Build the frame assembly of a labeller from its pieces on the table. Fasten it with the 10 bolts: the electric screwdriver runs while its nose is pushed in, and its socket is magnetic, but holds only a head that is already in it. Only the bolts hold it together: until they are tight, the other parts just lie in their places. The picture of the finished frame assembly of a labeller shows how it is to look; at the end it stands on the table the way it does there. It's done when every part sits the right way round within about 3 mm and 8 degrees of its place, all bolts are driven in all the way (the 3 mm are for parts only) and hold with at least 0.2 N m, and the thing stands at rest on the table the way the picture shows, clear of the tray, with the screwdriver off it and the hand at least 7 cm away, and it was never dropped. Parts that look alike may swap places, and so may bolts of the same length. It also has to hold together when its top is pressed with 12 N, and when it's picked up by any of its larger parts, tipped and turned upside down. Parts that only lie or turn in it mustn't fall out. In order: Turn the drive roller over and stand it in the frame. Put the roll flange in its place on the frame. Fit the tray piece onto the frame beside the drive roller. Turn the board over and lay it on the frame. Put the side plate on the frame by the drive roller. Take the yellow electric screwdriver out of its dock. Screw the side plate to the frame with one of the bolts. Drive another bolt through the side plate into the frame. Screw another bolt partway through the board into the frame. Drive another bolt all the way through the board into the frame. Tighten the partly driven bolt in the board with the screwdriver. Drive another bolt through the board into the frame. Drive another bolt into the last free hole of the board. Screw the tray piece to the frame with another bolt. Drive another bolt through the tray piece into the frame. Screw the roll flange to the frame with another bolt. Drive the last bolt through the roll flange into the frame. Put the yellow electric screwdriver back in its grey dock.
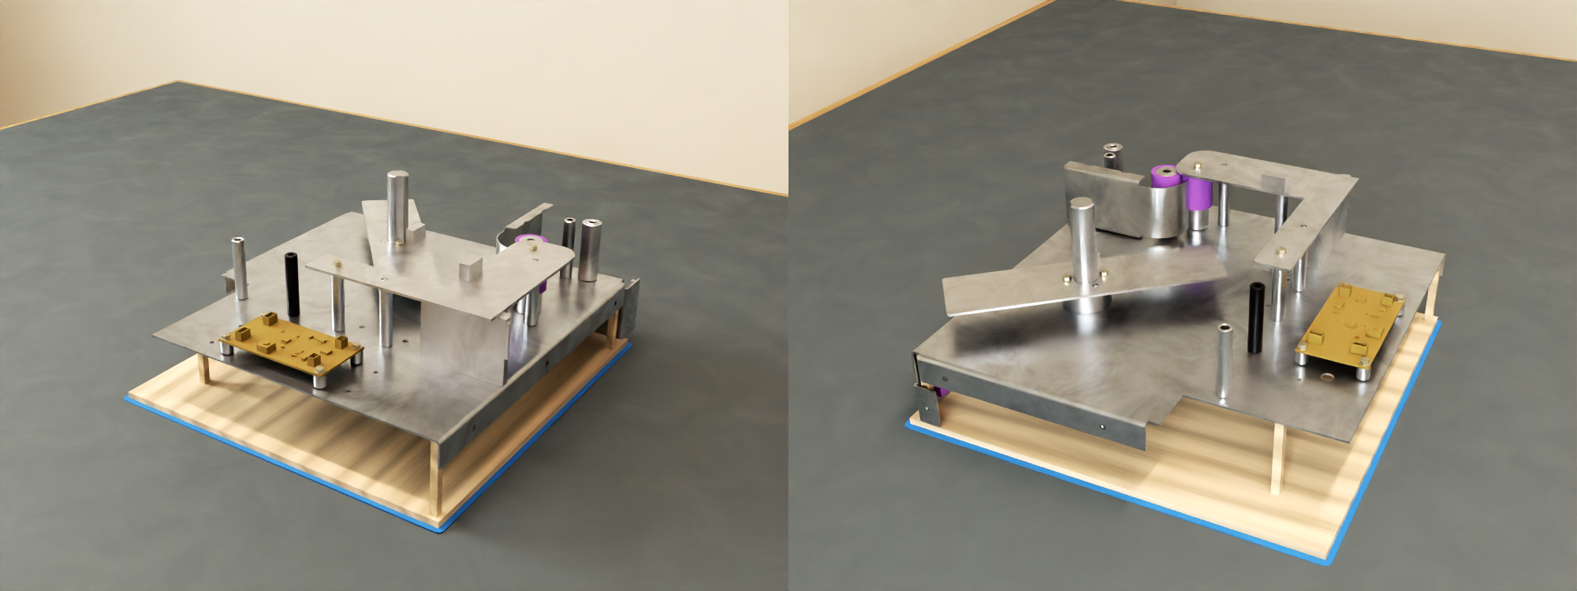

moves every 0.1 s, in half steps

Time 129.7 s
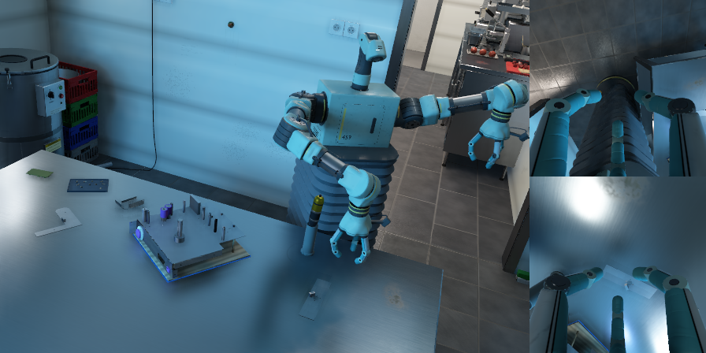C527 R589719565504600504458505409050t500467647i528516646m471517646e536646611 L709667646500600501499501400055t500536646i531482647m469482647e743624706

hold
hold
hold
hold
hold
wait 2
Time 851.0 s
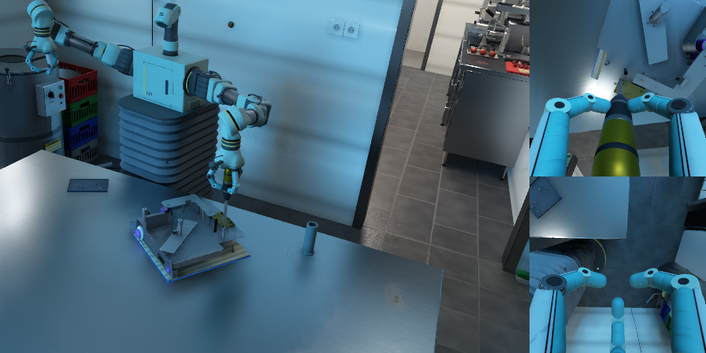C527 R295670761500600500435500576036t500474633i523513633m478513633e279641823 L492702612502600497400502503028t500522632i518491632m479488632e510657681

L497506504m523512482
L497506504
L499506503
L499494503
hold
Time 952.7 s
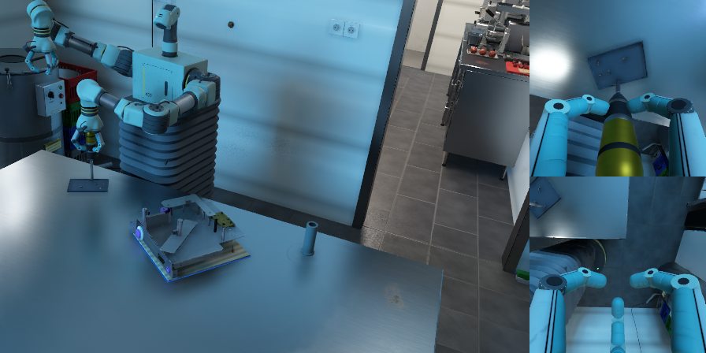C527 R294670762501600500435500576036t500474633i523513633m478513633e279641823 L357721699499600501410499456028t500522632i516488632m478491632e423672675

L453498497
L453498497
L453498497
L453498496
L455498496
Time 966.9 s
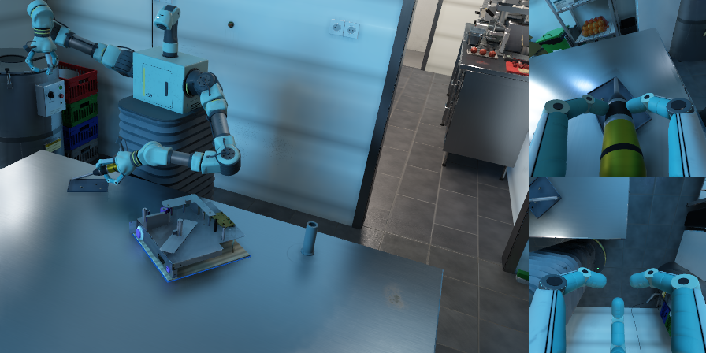C527 R295670761501600500435500576036t500474633i523513633m478513633e279642823 L368739694413547515505479598028t500522632i517488631m478491632e489708682

L502498504459524503500i480513485
L502498504459524503500
L502498504459524503500
L503498505457524504500
L503496505466520504500
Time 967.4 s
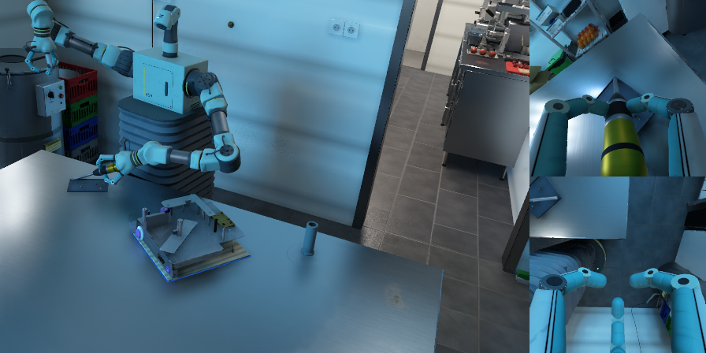C527 R294670761501600500435500576036t500474633i523513633m478513633e279642823 L368739694414548514522510597028t500522632i516488631m477491632e489704680

L505496504
L508496503493506499500m524510482
L512496501
L515496499
L516494501
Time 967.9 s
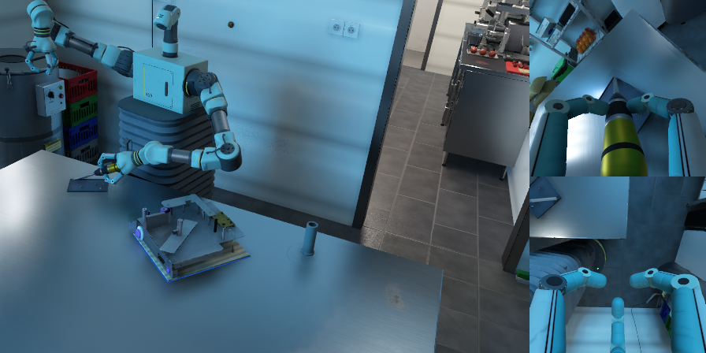C527 R294670761501600500435500576036t500474633i523513633m478513633e279642823 L369739694414549514528522594028t500522632i516488631m477491632e490703679

L513490500502500499500
L512486501504498498500
L511484499516492496500
L511484499533482494500
L510488497551474494500
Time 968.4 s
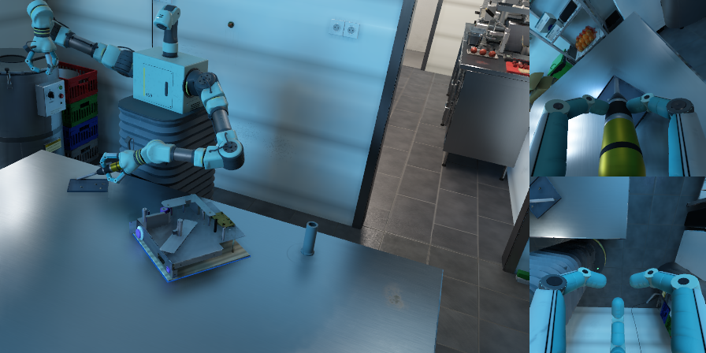C527 R294670761501600500435500576036t500474633i523513633m478513633e279642823 L372738694414549515525514596028t500522632i517488632m478491632e492701679

L511490499562468493500
L512492496565464491500
L512492496565464491500e511514512
L510492497559468492500
L508492498549474495500
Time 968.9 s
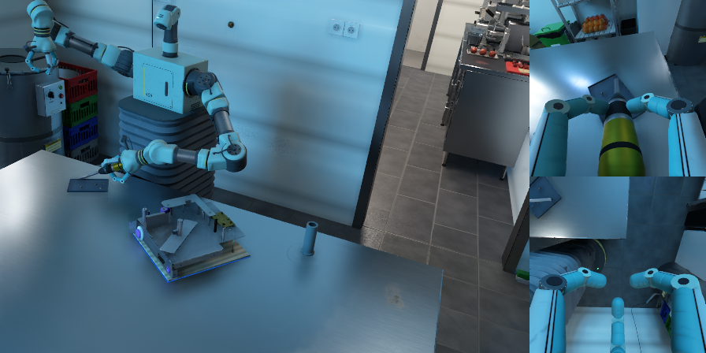C527 R294670761501600500435500576036t500474633i523513633m478513633e279642823 L374736693414548516500468595028t500522632i517488632m478491632e495704682

L506494499532482497500
L504496500517490498500
hold
hold
L502496504
hold
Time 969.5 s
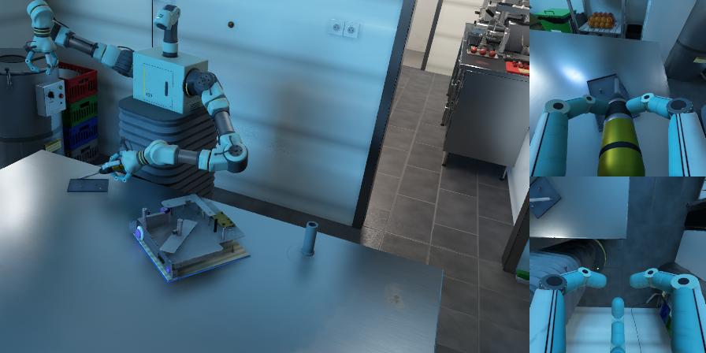C527 R294670761501600500435500576036t500474633i523513633m478513633e279642823 L374736692413547516492455589028t500521632i517488632m478490632e496706683

hold
hold
hold
hold
hold
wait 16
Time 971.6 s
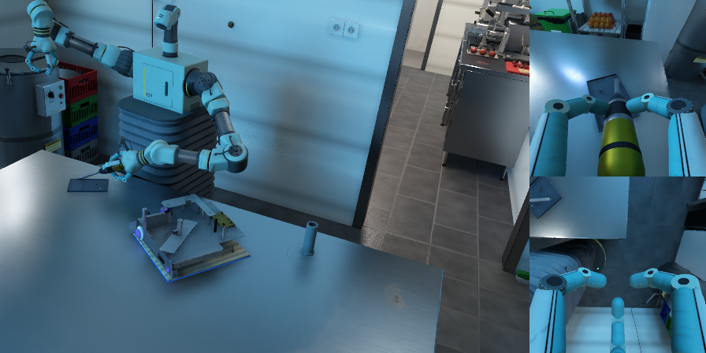C527 R294670761501600500435500576036t500474633i523513633m478513633e279642823 L374736693413547516492455589028t500521632i517488632m478490632e496706683

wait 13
Li480512485
hold
hold
hold
hold
hold
hold
hold
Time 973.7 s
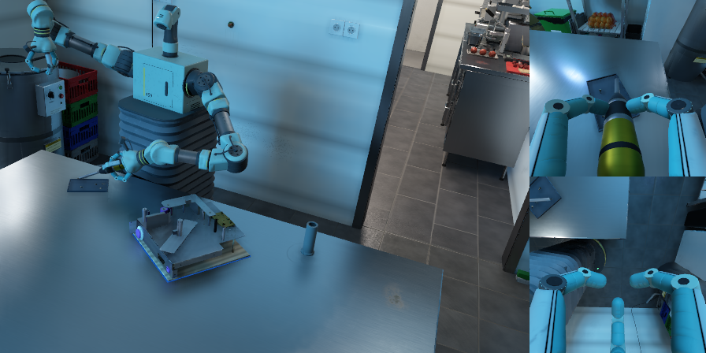C527 R294670761501600500435500576036t500474633i523513633m478513633e279642823 L374736693413547516492455589028t500521632i517488632m478490632e496706683

hold
hold
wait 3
L499486503499500494500
L496472505498498488500
L500448500500494478500
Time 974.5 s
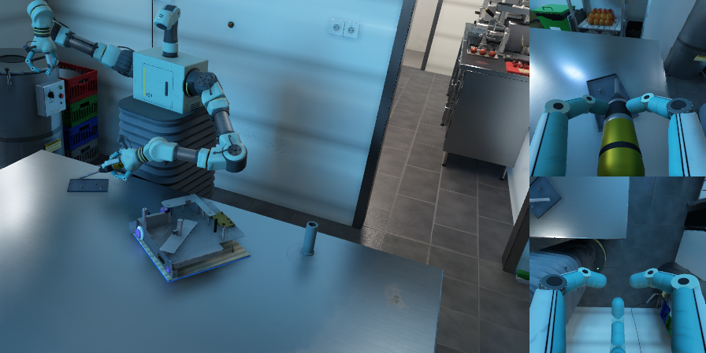C527 R295670761501600500435500576036t500474633i523513633m478513633e279642823 L374735693414549516491455589028t500521632i517488632m478490632e495705682

L511430492503490471500
L540426477513484468500
L570432461520478469500m524510481
L593440449527472470500
L604442443528470472500
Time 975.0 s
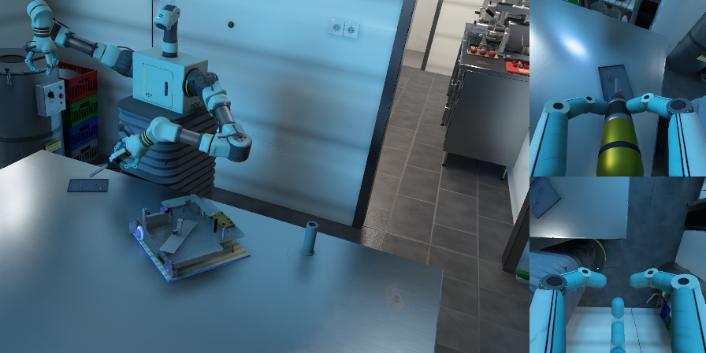C527 R294670761501600500435500576036t500474633i523513633m478513633e279642823 L385721686426567511467450580028t500521632i517488632m478490632e497692678

L605442442529468473500i479512484
L605444442529468473500
L604446441529466473500
L604446441527464474500
L605446438527464474500
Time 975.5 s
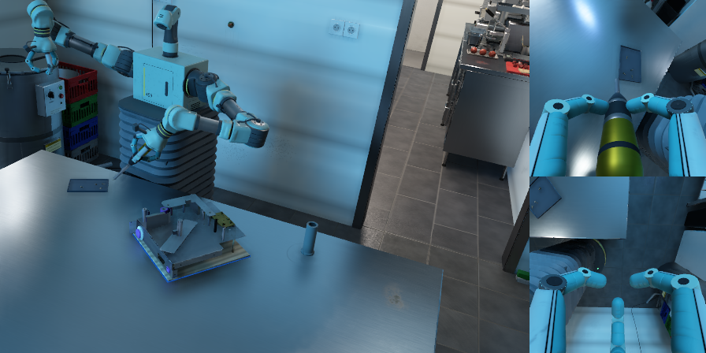C527 R295670761501600500435500576036t500474633i523513633m478513633e279642823 L407711673438578509440445558028t500521632i517488632m478490632e511678682

L607446437525462474500
L607446437523462475500
L608448439523462475500
L606448440521460475500
L604450441520460474500
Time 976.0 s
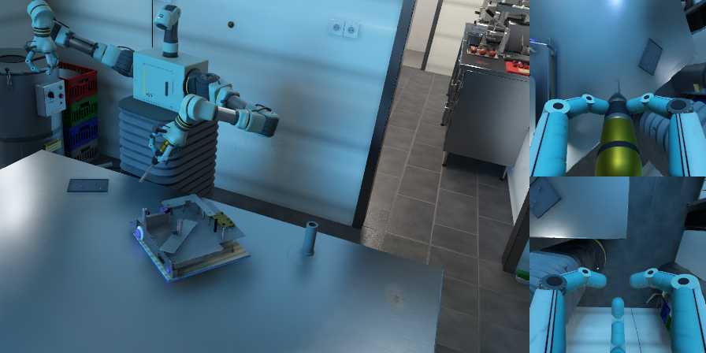C527 R295670761500600500435500576036t500474633i523513633m478513633e279642823 L428702661449586508420449532028t500521631i517488632m478490632e519669687

L603450439517458473500
L603450439517458473500
L605450438516456474500
L605450438514456475500
L607458437512454476500
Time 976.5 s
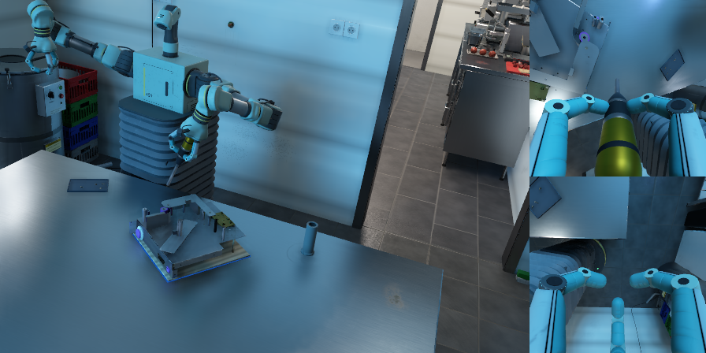C527 R295670761500600500435500576036t500474633i523513633m478513633e279642823 L452691647465593506406465496028t500521631i517488632m478490632e521663688

L608466434511454474500
L609476436509452475500i478511483
L609484436508452473500m523511481
L609492436507452474500
L611498435506452472500m523511482
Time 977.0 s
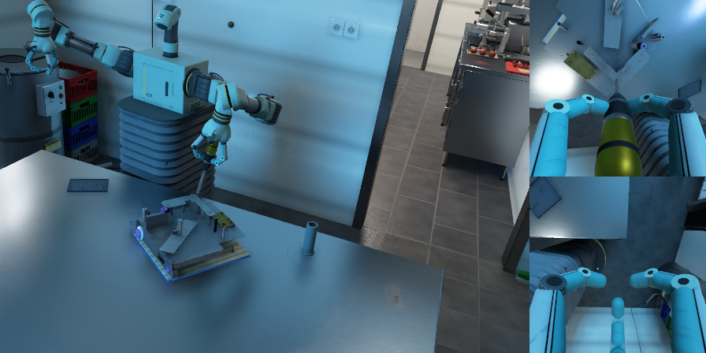C527 R295670761500600500435500576036t500474633i523513633m478513633e279642823 L475688633480598503409483461028t500521631i517488632m478490632e520657688

L611508437504452473500
L609518441502452474500
L600534445500456478500
L586544453498462479500
L564546467498472483500
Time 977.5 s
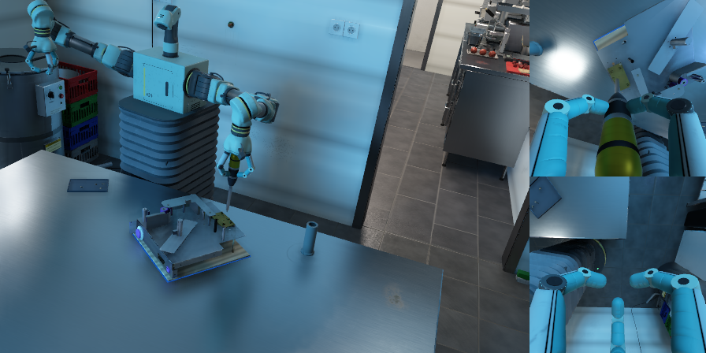C527 R295670761500600500435500576036t500474633i523513633m478513633e279642823 L495693622494600501423496436028t500521631i517488632m478490632e517656686

L540538481499482489500
L519522492499492494500
hold
hold
hold
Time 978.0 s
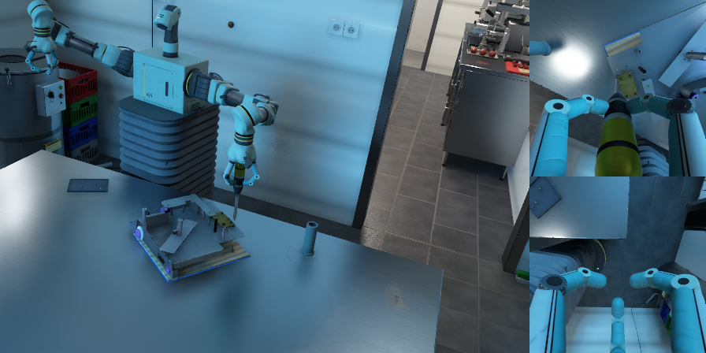C527 R295670761500600500435500576036t500474633i523513633m478513633e279642823 L500698619499600500428499430028t500521631i517488632m478490632e517657685

Lm523512482
hold
Lt500485490
hold
hold
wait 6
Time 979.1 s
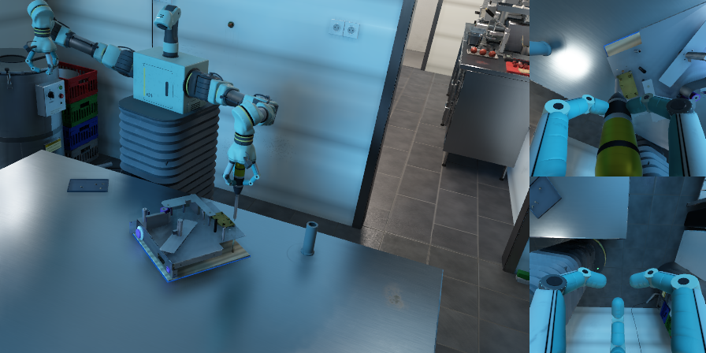C527 R295670761500600500435500576036t500474633i523513633m478513633e279642823 L500699619499600500428499430028t500521631i517488632m478490632e517657685

hold
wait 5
Li478511482
hold
hold
hold
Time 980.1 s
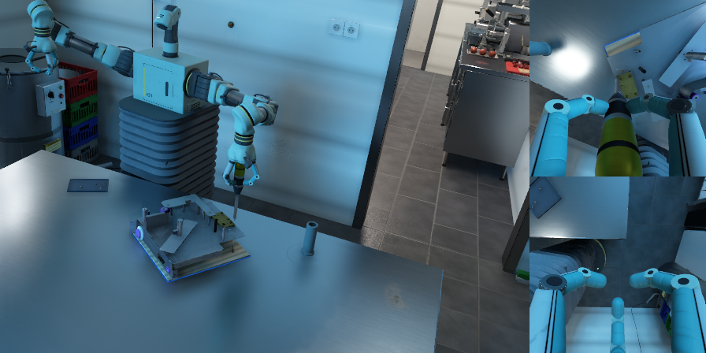C527 R295670761500600500435500576036t500474633i523513633m478513633e279642823 L500698619499600500428499430028t500521631i517488632m478490632e517657685

hold
hold
hold
hold
Lt500486490
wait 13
Lt500486491
L500496504
L501500502
